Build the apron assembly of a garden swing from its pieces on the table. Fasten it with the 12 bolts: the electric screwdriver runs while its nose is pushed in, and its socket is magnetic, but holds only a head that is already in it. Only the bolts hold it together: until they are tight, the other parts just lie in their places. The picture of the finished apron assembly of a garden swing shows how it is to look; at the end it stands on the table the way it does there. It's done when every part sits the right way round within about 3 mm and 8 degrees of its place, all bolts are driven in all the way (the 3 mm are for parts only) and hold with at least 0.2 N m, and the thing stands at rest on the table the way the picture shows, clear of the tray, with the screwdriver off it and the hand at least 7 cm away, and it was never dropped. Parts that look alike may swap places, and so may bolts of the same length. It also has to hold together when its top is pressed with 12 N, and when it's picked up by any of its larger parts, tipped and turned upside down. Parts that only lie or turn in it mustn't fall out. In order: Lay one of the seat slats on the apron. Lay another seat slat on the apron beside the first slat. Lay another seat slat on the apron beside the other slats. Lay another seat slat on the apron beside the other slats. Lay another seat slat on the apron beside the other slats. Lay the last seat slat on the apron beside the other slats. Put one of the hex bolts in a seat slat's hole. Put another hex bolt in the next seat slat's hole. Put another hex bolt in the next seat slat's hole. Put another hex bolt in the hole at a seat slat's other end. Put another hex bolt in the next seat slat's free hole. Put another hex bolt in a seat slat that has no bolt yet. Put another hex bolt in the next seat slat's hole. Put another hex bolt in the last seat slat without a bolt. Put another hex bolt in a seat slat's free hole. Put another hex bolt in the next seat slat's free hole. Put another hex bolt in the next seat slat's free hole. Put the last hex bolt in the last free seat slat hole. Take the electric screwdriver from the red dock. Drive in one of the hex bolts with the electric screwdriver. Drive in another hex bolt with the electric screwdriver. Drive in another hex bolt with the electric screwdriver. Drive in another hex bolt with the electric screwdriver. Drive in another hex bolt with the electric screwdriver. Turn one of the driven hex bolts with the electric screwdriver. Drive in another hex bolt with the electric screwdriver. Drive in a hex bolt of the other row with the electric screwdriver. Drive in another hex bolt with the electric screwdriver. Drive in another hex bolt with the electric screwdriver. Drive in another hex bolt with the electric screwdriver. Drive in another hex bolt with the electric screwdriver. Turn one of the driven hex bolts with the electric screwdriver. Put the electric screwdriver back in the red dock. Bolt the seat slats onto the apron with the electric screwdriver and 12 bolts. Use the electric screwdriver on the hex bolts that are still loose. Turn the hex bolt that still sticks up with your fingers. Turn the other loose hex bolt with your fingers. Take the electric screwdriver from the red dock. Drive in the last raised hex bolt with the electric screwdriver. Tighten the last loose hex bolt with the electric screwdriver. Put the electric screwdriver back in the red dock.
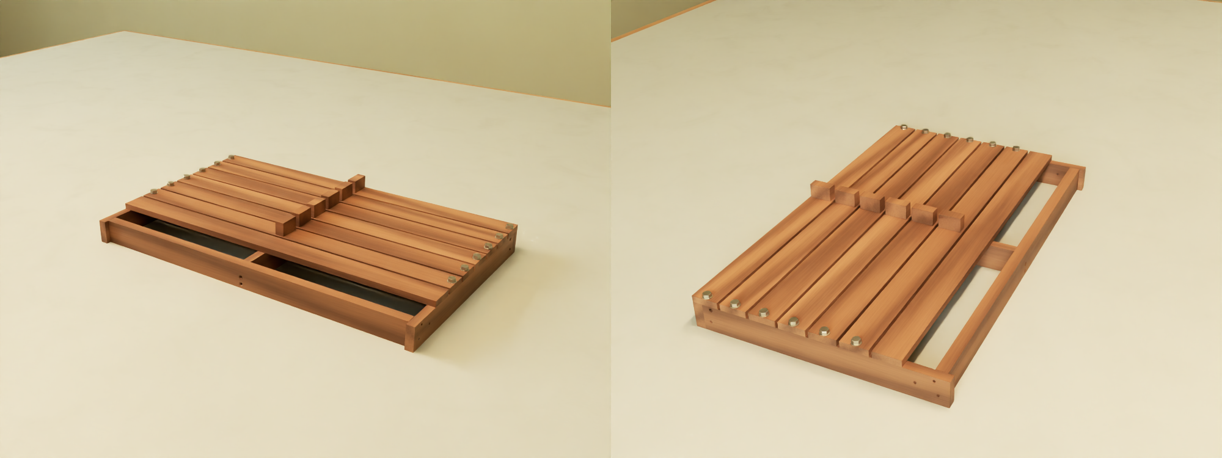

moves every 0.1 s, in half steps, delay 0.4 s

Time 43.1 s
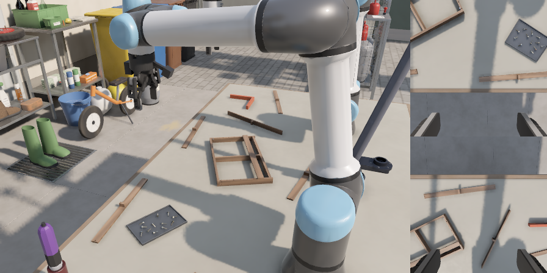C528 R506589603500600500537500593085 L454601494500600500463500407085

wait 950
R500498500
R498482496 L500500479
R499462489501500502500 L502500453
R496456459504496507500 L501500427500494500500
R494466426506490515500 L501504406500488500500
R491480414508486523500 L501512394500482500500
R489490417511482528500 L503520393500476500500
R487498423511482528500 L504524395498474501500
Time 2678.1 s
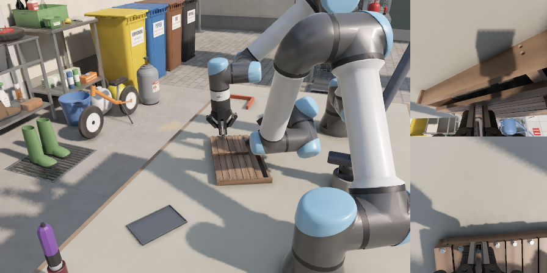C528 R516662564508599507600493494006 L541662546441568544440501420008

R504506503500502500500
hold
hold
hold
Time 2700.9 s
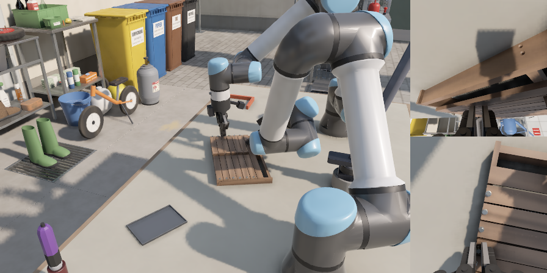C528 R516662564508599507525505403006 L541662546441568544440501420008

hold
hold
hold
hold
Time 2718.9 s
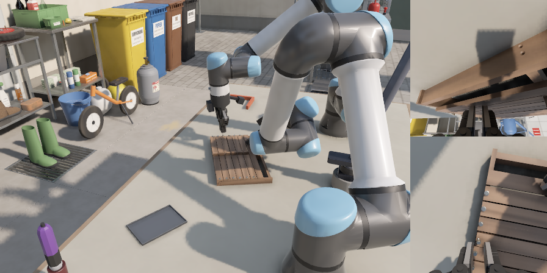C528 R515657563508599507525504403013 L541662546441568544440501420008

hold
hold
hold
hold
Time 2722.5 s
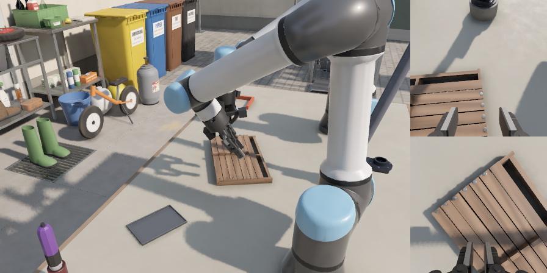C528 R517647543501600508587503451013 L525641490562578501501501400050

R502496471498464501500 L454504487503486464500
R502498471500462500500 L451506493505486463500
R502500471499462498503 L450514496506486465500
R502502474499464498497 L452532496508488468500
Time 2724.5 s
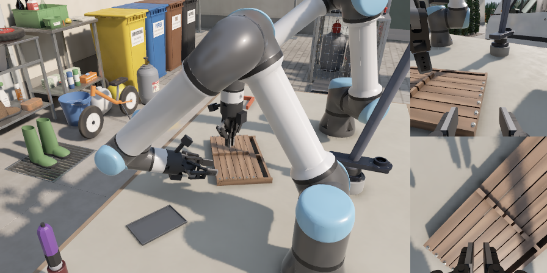C528 R520646512498600501561501579011 L504652484591532525526501403050

R503502473500462500500
R502502471500462500500
R501502472499464498500
R502504471499464498500
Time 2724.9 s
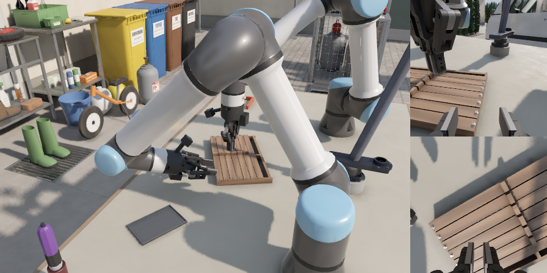C528 R520646506499600500537500593011 L504652484591532525526501403050

R502506471500464500500
R502508471500462500500
R503510469501462497500
R503514460501464497500
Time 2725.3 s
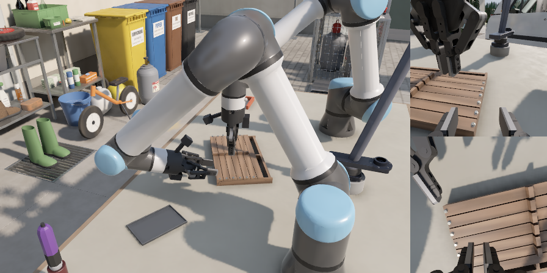C528 R521647500500600500509500600011 L504652484591532525526501403050

R500522459500470500500
R502536471500484500500 L500500500499500498500
R503534485500494500500
R502518495
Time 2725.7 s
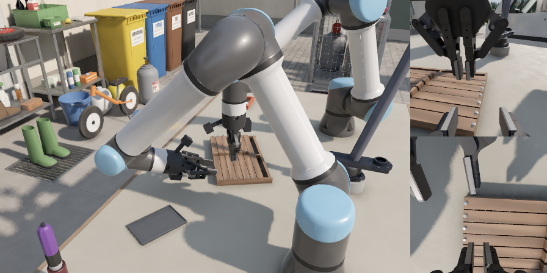C528 R521649492501600500481500598011 L504652484591532525526501403050

R502504499498500501500
hold
R500500500
hold
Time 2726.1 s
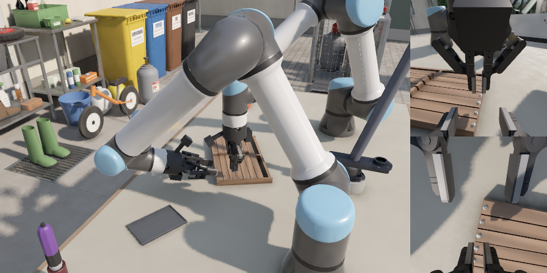C528 R522655488501600501473500596011 L504652484592531525526500403050

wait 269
R498506501500500500503
R498516501500500500503
R498522501500500500495
R498522501
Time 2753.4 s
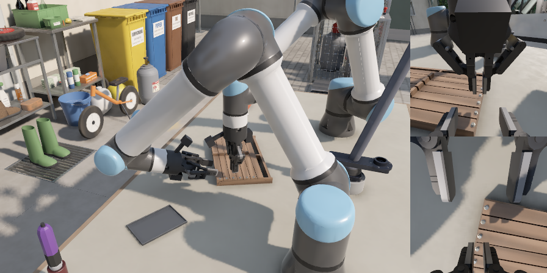C528 R522655488501600500473500596011 L504652484592531525526500403050

R498518501
R500514500
R500508500
hold
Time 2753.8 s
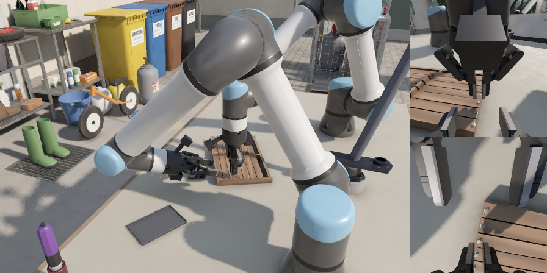C528 R522659488501600500473500596010 L504652484592531525526500403050

hold
hold
hold
hold
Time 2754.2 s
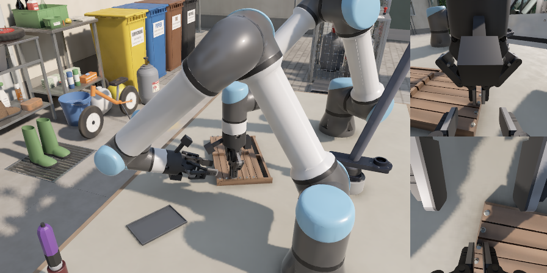C528 R521661489501600500473500596010 L504652484592531525526500403050

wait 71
R500502500
R500504500500506500500
R500506500500508500500
R500506500500506500500
R500504500
hold
hold
R500500500
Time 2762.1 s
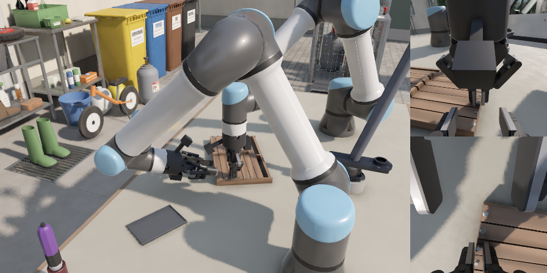C528 R521662489501600500477500597010 L504652484592531525526500403050

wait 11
R500500500500500500490
hold
hold
hold
hold
hold
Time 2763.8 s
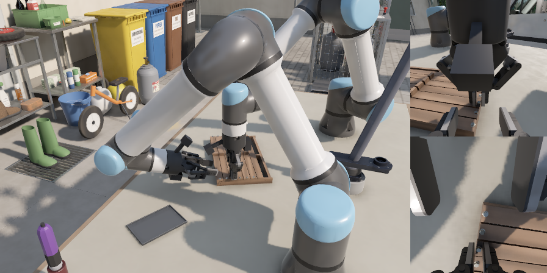C528 R522663489501600500477500597004 L504652484592531525526500403050

hold
hold
hold
hold
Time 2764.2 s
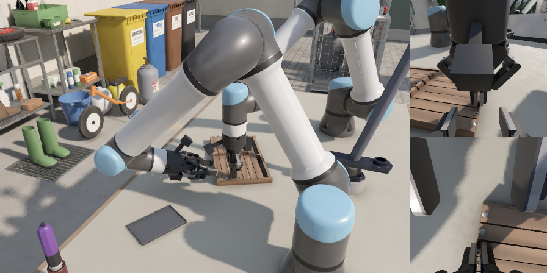C528 R522663489501600500478500597004 L504652484592531525526500403050

hold
hold
hold
hold
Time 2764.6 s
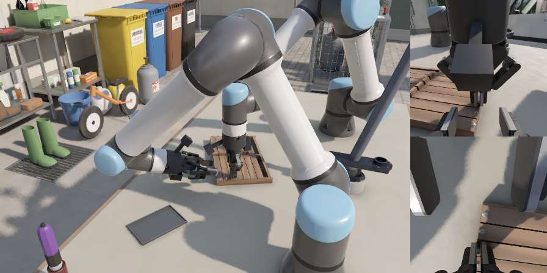C528 R522663489501600500478500597004 L504652484592531525526500403050

hold
hold
hold
hold
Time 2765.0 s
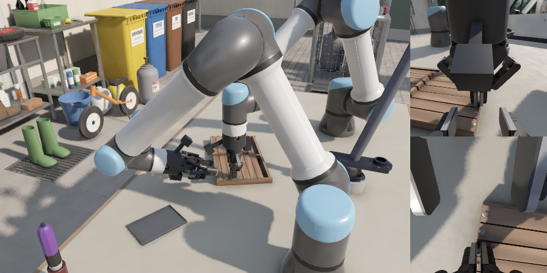C528 R522663489501600500477500597004 L504652484592531525526500403050

hold
hold
hold
hold
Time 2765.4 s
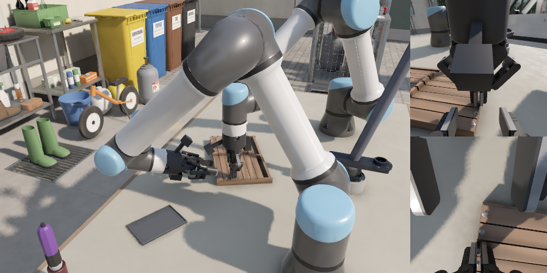C528 R522663489501600500477500597004 L504652484592531525526500403050

hold
hold
hold
hold
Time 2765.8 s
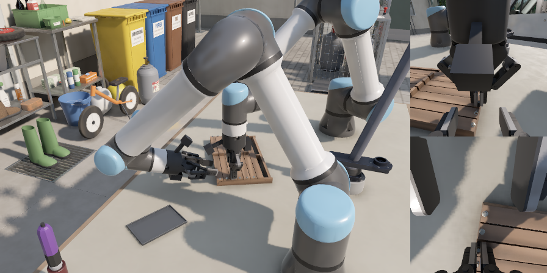C528 R522663489501600500477500597004 L504652484592531525526500403050

hold
hold
hold
hold
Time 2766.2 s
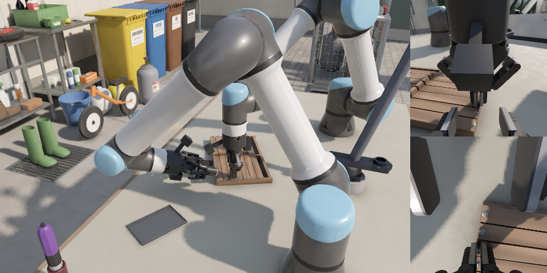C528 R522663489501600500478500597004 L504652484592531525526500403050

hold
hold
hold
hold
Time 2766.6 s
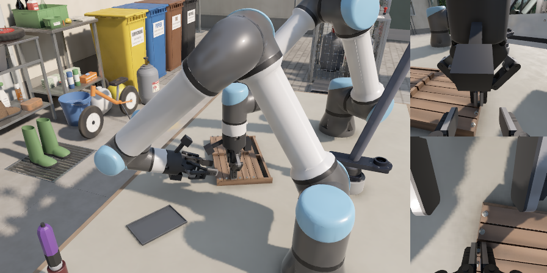C528 R522663489501600500478500597004 L504652484592531525526500403050

hold
hold
hold
hold
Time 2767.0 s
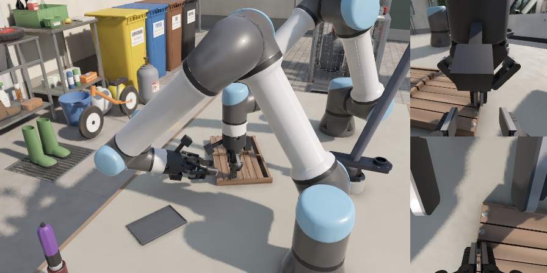C528 R522663489501600500477500597004 L504652484592531525526500403050

hold
hold
hold
hold
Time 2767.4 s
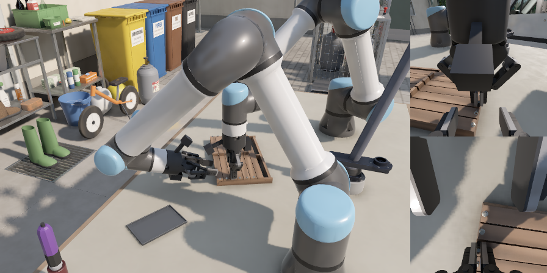C528 R522663489501600500477500597004 L504652484592531525526500403050

hold
hold
hold
hold
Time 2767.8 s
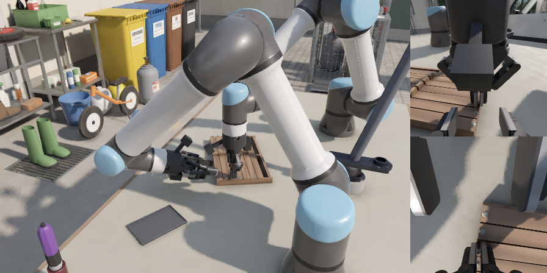C528 R522663489501600500477500597004 L504652484592531525526500403050

hold
hold
hold
hold
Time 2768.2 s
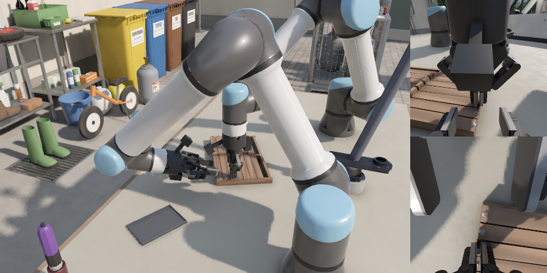C528 R522663489501600500478500597004 L504652484592531525526500403050

hold
hold
hold
hold
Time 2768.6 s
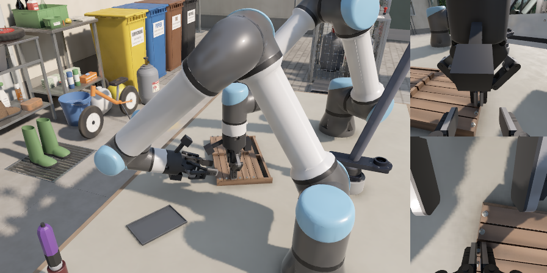C528 R522663489501600500478500597004 L504652484592531525526500403050

hold
hold
hold
hold
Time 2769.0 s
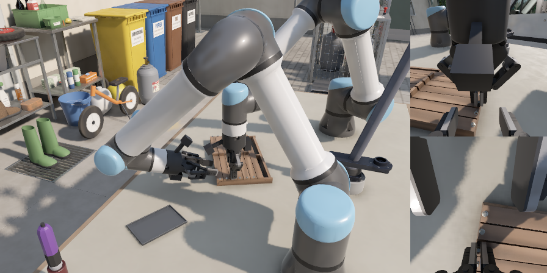C528 R522663489501600500477500597004 L504652484592531525526500403050

hold
hold
hold
hold
